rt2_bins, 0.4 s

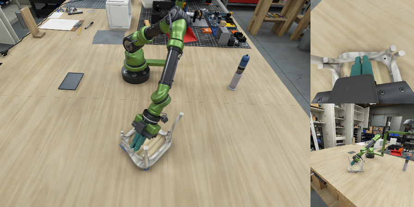R 512 49 54, 45 -41 -79, -66 -75 0, 6. Camera 835 110 656, -68 1 -73, -2 100 3

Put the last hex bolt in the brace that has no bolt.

0 128 128 126 128 128 128 255
